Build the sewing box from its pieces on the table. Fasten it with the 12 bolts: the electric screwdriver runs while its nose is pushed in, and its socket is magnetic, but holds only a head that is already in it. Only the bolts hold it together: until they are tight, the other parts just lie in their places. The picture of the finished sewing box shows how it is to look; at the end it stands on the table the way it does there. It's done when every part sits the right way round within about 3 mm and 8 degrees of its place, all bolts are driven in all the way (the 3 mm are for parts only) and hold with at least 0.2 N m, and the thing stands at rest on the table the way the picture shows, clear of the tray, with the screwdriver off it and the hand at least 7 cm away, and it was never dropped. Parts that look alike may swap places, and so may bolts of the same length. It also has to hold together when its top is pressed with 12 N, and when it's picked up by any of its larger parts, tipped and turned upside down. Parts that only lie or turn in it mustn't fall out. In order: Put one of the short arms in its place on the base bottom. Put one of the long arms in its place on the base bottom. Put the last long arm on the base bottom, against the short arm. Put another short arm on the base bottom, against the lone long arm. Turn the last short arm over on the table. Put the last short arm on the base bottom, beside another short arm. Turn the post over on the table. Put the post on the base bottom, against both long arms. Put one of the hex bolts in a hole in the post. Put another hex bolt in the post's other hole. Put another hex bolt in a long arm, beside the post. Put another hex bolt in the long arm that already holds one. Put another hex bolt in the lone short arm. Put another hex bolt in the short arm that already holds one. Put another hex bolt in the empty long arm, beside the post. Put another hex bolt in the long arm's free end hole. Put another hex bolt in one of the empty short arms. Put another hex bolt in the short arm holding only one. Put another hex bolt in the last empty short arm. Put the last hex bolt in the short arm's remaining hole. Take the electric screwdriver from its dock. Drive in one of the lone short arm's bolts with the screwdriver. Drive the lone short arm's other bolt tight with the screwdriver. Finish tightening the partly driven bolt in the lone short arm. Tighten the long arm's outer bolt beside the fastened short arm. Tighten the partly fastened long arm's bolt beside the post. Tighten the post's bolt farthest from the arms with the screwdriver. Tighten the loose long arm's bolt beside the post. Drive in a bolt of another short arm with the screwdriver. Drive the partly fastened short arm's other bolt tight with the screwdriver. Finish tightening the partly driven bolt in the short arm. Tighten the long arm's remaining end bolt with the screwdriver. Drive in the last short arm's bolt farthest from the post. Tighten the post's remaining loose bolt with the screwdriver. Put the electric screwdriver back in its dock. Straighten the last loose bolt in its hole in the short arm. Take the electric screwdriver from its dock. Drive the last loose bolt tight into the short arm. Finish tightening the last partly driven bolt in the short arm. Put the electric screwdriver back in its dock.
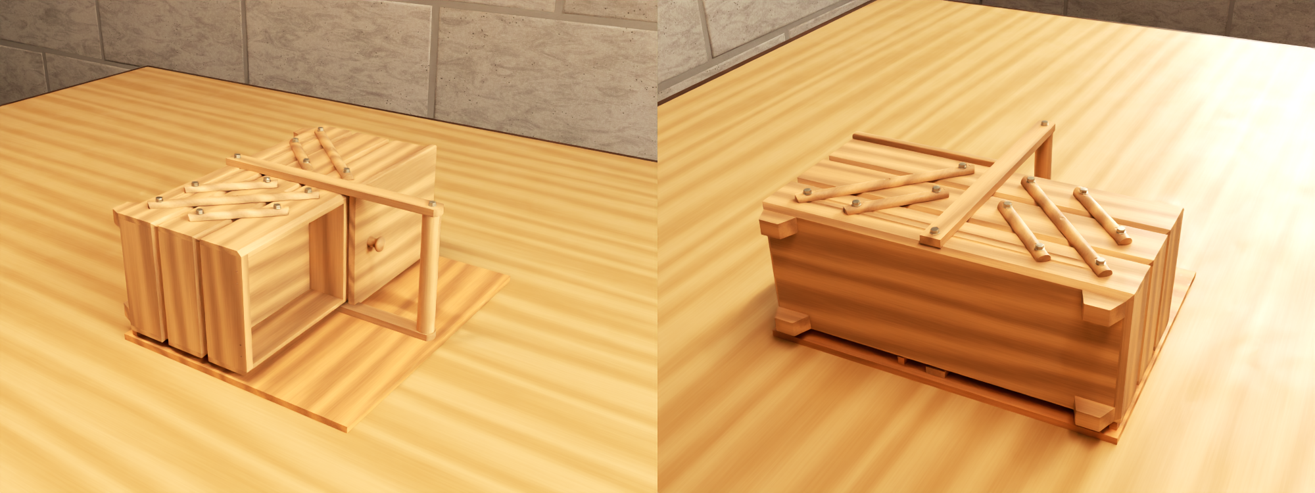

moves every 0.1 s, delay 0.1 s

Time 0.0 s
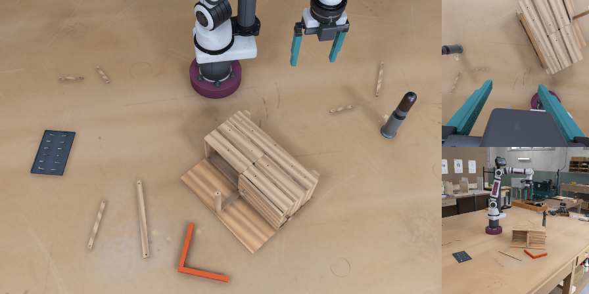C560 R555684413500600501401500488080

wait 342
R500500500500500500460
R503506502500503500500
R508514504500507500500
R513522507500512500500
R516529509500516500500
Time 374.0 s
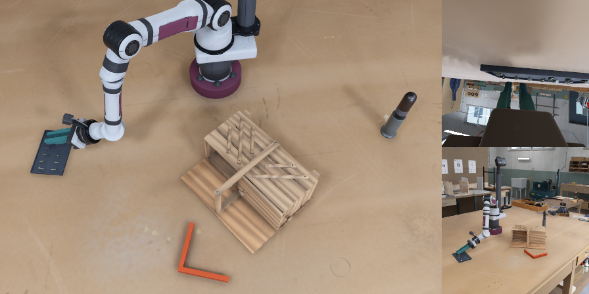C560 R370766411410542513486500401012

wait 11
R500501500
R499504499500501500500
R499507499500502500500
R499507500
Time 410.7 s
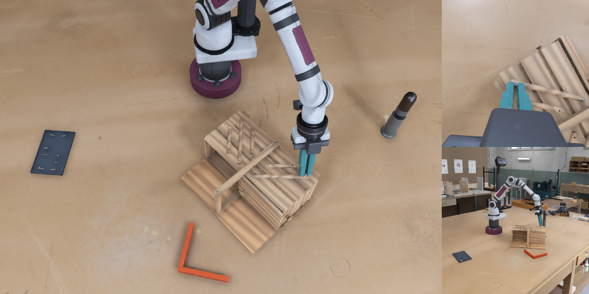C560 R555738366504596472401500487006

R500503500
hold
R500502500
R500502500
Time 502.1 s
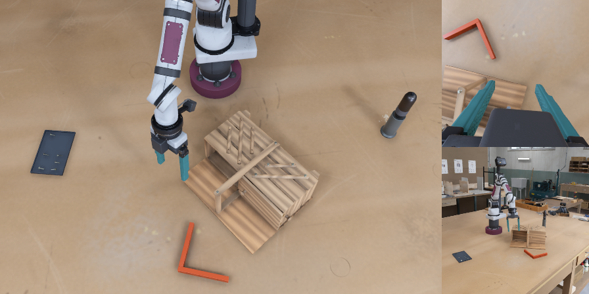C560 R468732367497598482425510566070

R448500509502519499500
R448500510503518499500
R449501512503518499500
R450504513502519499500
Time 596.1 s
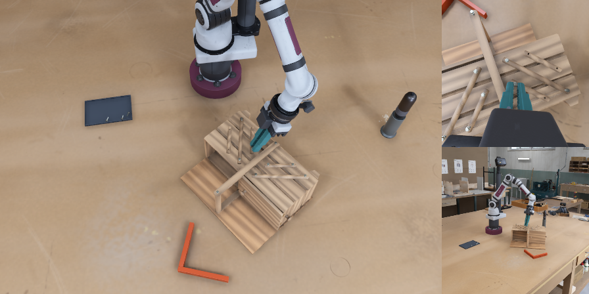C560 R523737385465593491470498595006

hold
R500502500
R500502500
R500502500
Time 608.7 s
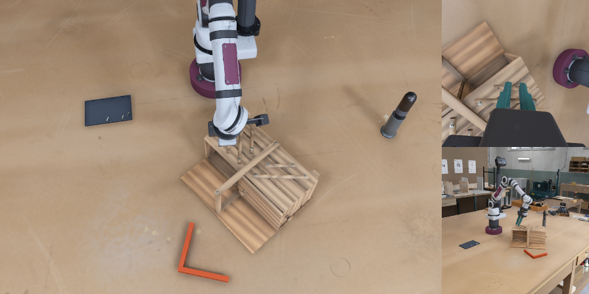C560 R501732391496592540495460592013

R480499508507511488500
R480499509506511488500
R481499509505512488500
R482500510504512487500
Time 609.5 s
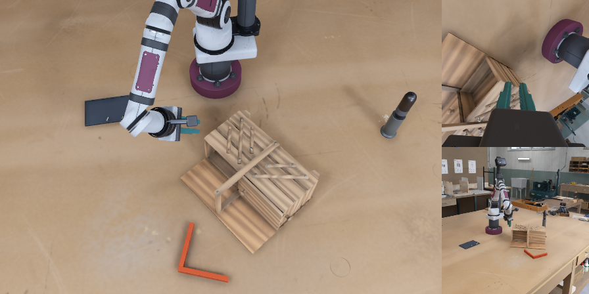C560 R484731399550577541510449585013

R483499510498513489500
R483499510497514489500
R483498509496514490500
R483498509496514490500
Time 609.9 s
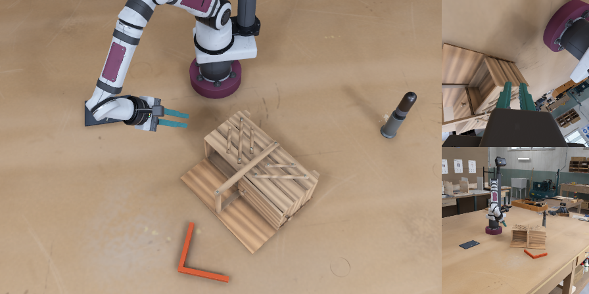C560 R476730403569568524519450585013

R483499509495514491500
R483499509494515492500
R483499508494515493500
R482499508494515494500
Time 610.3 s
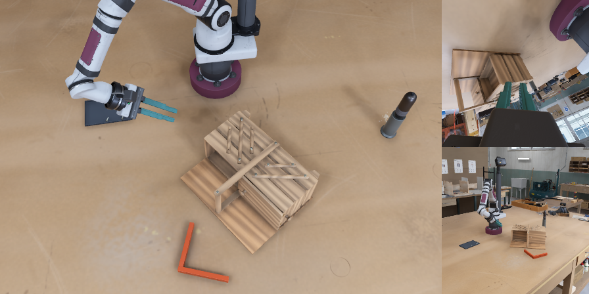C560 R468730407581559501532455583013

R482499508493515494500
R482499508493516495500
R482499508493516496500
R482499508493516497500
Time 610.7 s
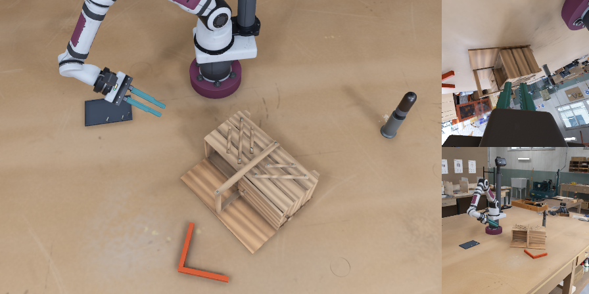C560 R460729410582551474549460578013

R482501508493516499500
R483503508493517499500
R484504508493517500500
R485506508494517501500
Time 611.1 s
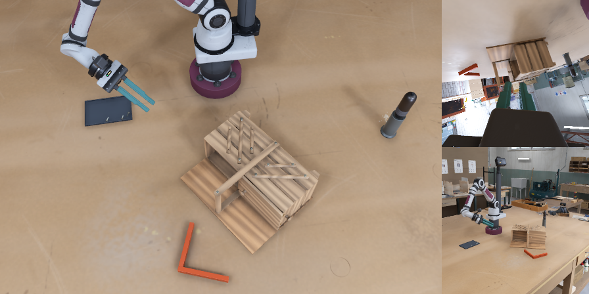C560 R452730414573545448567468567013

R486509508494517501500
R487512508494517501500
R488514509495517502500
R488514509496517503500
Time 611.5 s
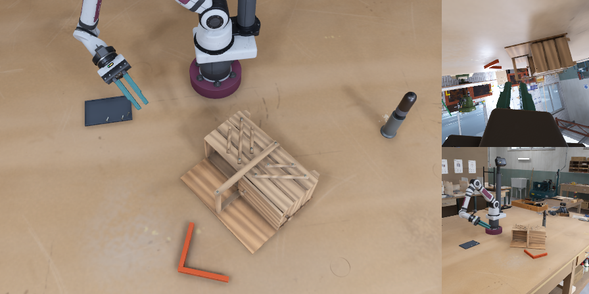C560 R446735417556540427583474549013

R488515509496517504500
R489516509497517504500
R488516510498518504500
R488516510498518505500
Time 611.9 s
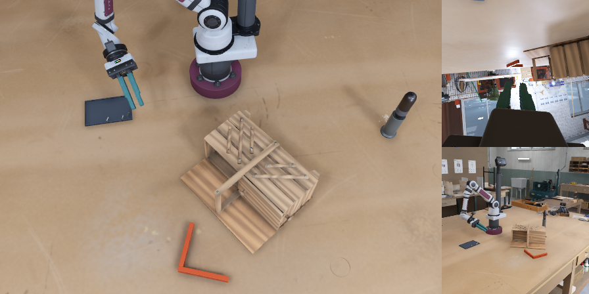C560 R441742422532538413595481526013

R488517510499518505500
R488517511500518505500
R488517511501517505500
R488517511502518505500
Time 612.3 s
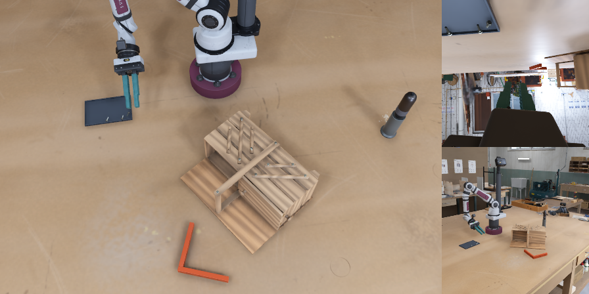C560 R436748426508537408599488503013

R487517512502518505500
R488517512503518504500
R488518512504517504500
R489519512504516504500
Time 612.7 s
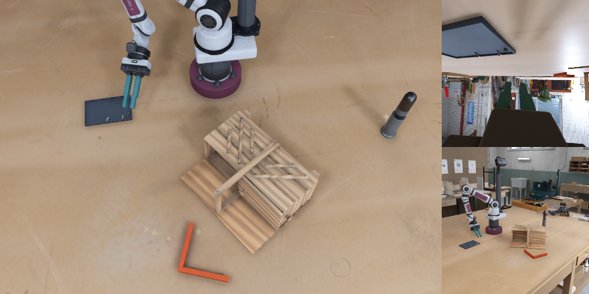C560 R430757432477540411596496473013

R491521510504512503500
R495522505503507501500
R499518501501503500500
R500509500
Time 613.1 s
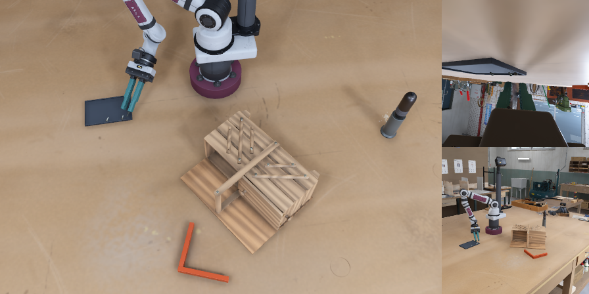C560 R427765434466542416593500462013

hold
R500500500501500500500
hold
hold
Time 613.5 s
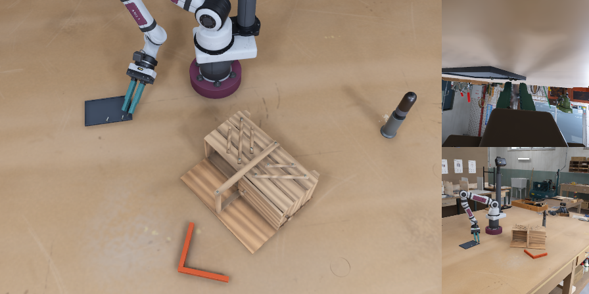C560 R427766434465543417592500462013

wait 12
R500501500
R499504501
R498504501500499500500
R499502500500496500500
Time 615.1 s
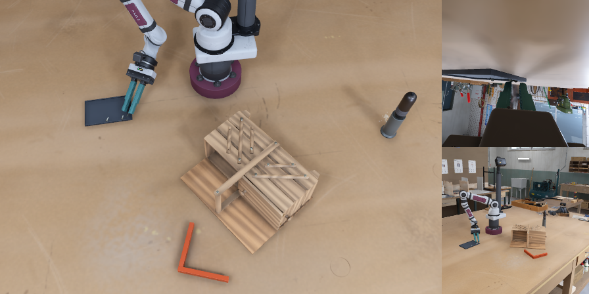C560 R427767435466543416593500462013

R499501500500493500500
R498501501500491500500
R498500501500491500500
R498500500500492500500
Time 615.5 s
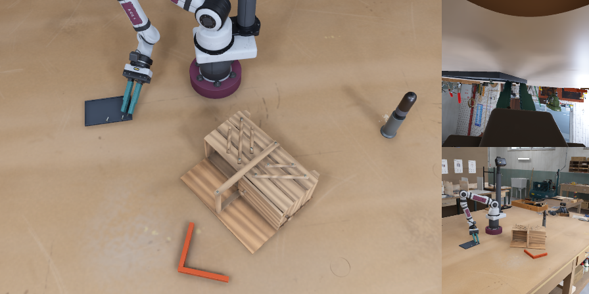C560 R426768435476542413596500474013

R498500500500492500500
R498500501500491500500
R498500501500491500500
R498500501500491500500
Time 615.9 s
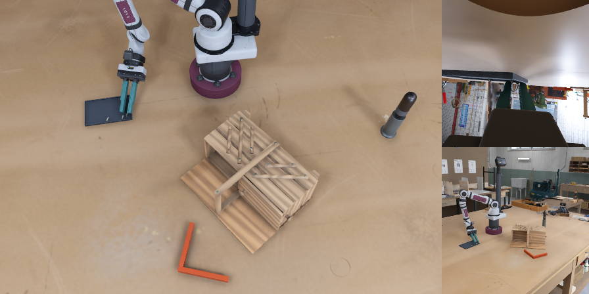C560 R425768435487542410599500485013

R498500500500490501500
R498500500500490501500
R498500500500490500500
R498500500500490500500
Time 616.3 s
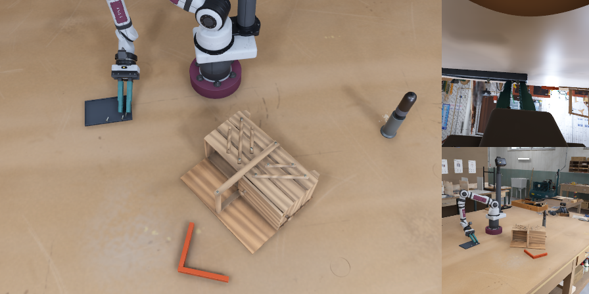C560 R425767435502542409600500502013

R499501500500489500500
R499501500500490500500
R499500500500493500500
hold
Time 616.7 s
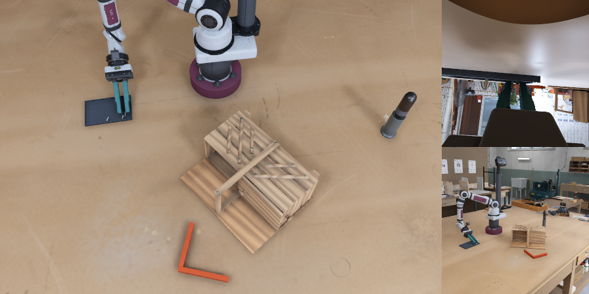C560 R424768435515542411599500516013

R500500500500499500500
hold
hold
hold
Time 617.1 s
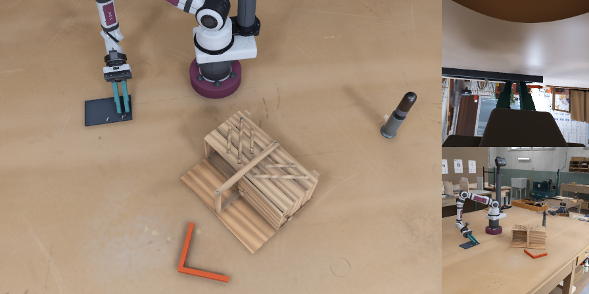C560 R424768435516542411599500517013

hold
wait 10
R500500500500504500500
R500500500501509500500
R501501500501509500500
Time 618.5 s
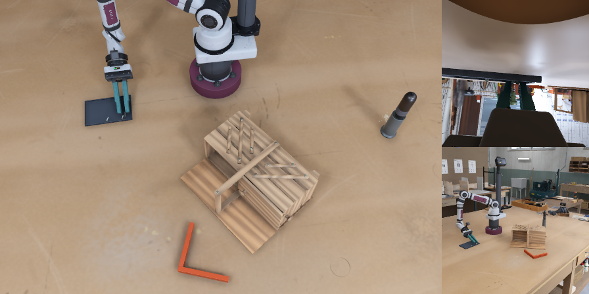C560 R424768435512542410599500513013

R501503500500505500500
R500503500
hold
hold
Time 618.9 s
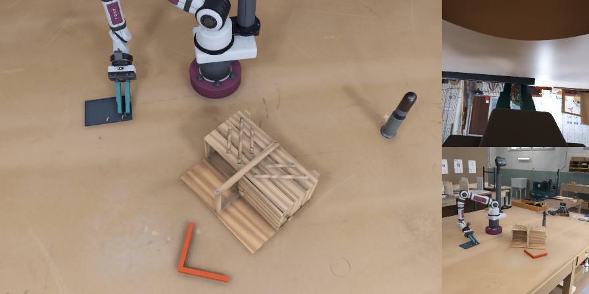C560 R424769435506542410600500506013

R500501500500500500495
hold
R500501500500500500497
R500501500501499500497
hold
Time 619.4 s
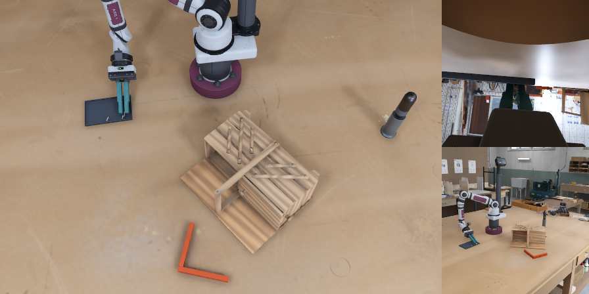C560 R424769435506542409600500506006

hold
R500501500500500500500
hold
hold
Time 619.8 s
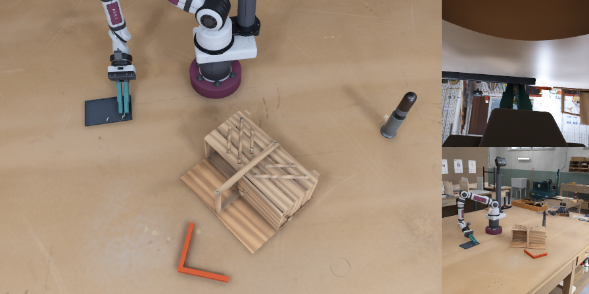C560 R424769435506542410600500507006

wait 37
R500497500
R500491500
R501482496502499501500
R501474489504498502500
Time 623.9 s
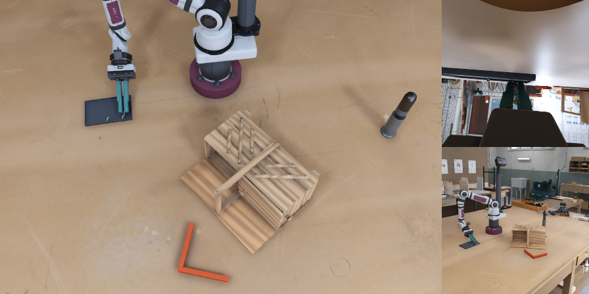C560 R424767435506542410600500507006

R503469480506497504500
R505466470509496505500
R506464465511495506500
R506463464512494507504
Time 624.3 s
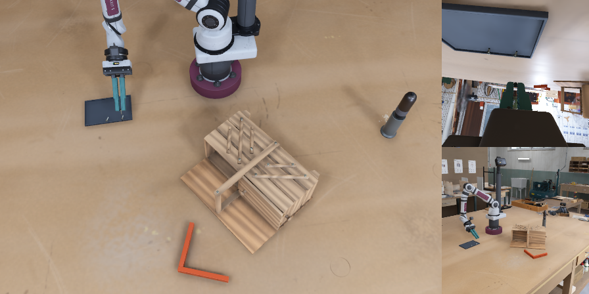C560 R426754426507552415599505511006

R507464463511494507500
R509465463512494507500
R515469464512494507500
R522473464512494507500
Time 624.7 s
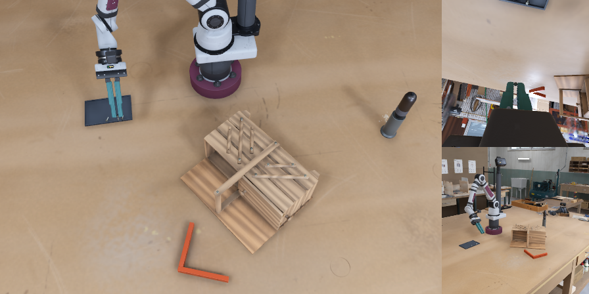C560 R429739411507569428597512521006

R528479467512494507500
R532485471512494507500
R535490475511494506500
R537495478510494505500
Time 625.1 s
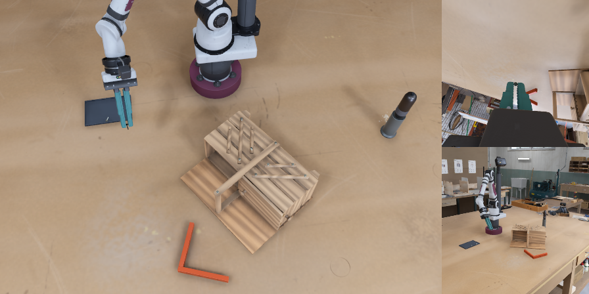C560 R443729396504584445593518534006

R537498482508495504500
R534499485507496504500
R532500486507496503500
R531500487507496503500
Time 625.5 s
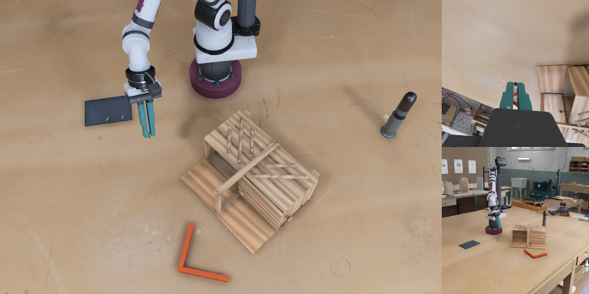C560 R458729389500590457589519542006

R532500487508496503500
R533500487508496503500
R538500487509495504500
R544501487510495505500
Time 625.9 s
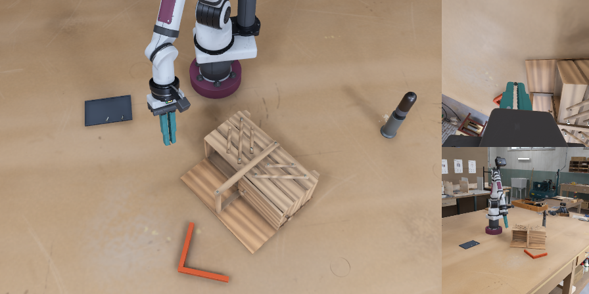C560 R472729383497595469585519549006

R549501490512494505500
R552501496513494505500
R553501504513494506500
R552501513514494506500
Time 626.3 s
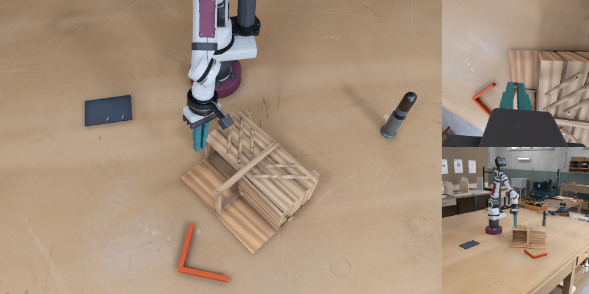C560 R490729381490598484580518558006

R550501521514494506500
R547500528514494506500
R542501530513495505500
R538504529512495504500
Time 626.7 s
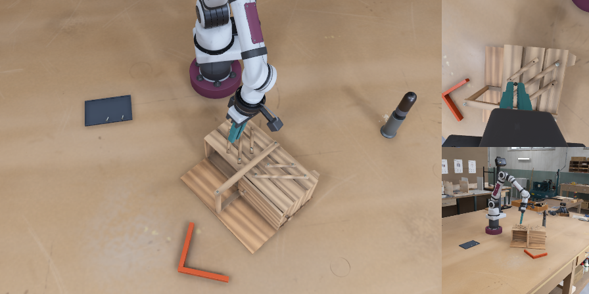C560 R512729389479598502572514568006

R527510522509497503500
R514515512505499501500
R506514505
R502507502
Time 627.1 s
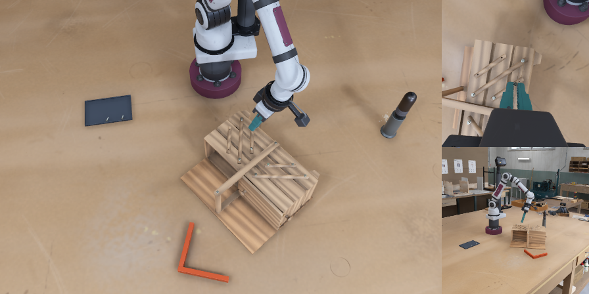C560 R523734399474596513568509573006

hold
hold
hold
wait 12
R500502500
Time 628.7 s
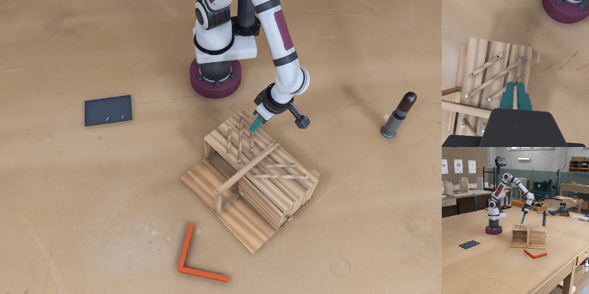C560 R524735399474596513568508573006

R500505501
R500504501
hold
hold
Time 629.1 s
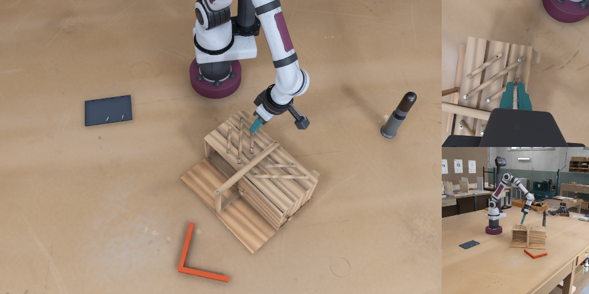C560 R524736399474596513568508573006

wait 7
R500501500
R500502500
R500502500
R500502500
R500502500
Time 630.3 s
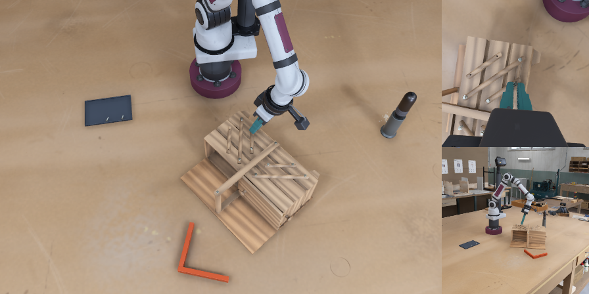C560 R524737399474596513568509573006

R500503500
hold
R500502500
hold
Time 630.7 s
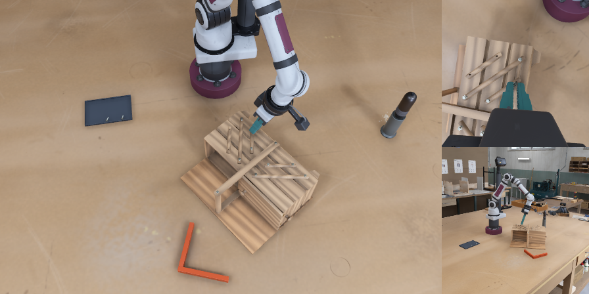C560 R524737399474596513568509573006

hold
hold
hold
hold
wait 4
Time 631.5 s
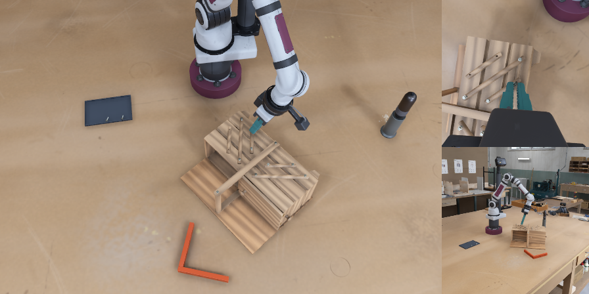C560 R524737399474596513568509573006

hold
hold
hold
hold
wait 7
